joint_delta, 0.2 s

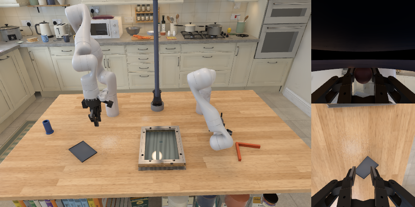R joints -28 19 -37 108 13 58 72, 429 -321 211, 0 0 -100, 100 -4 0, 36. L joints 21 70 28 92 -3 83 -152, 300 389 27, -85 31 -43, -35 -94 0, 34. Camera 1246 -21 798, -86 1 -52, 2 100 -2

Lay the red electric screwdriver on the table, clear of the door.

L500505499496499502499466
